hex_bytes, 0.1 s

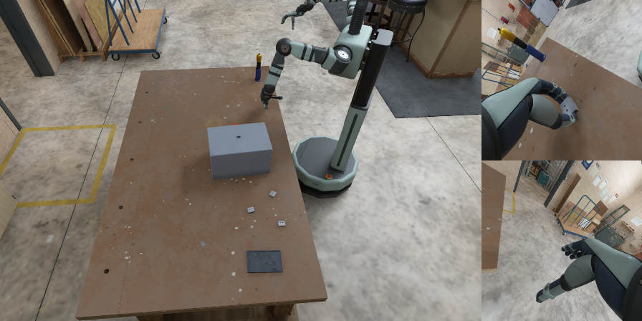R 339 969 2170, -22 97 -7, -75 -13 65, 81, tips 13 -10 103, 18 89 104, 3 89 105, -11 90 102. L 162 1215 1563, 0 100 0, 8 0 -100, 27, tips 13 -18 105, 20 -58 105, 6 -58 105, -9 -36 48. Base. Camera 1251, 0 75 67, 100 0 0

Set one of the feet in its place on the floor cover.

80080080080080080000080080080080080080080080080080080080080986074F8017FD81ADA9800800800800800800800800800800800800800800800
